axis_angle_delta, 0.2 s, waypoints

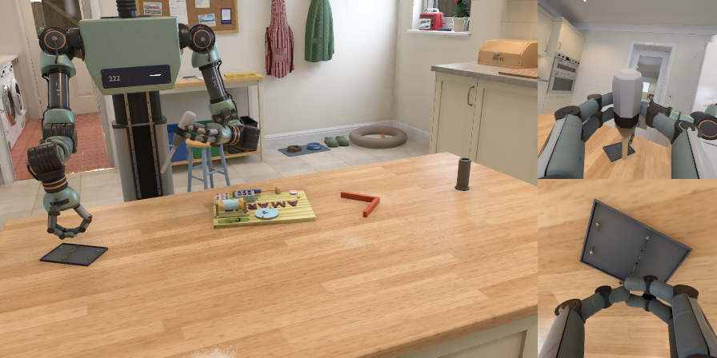R 545 -244 44, -6 13 -99, -10 -99 -12, 0, tips 0 -6 128, 12 5 129, -12 4 130. L 498 95 298, 34 -89 31, -94 -30 17, 27, tips 0 22 144, 12 -23 146, -12 -22 146. Base. Camera 1845 -94 617, -89 29 -34, 32 95 -4

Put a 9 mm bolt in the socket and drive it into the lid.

right position: -0.8 4.6 1.4; rotation: 0.72 -0.40 0.57 14.1; thumb: 0.0 0.0 0.0; index: 0.0 0.0 0.0; middle: 0.0 -0.1 0.0
left position: 0.0 0.0 0.1; rotation: -0.84 -0.11 0.53 0.1; gripper: 1.3; thumb: 0.0 -3.1 -1.5; index: 0.0 2.5 -1.0; middle: 0.0 2.5 -1.0
base: 0.0 0.0 0.0
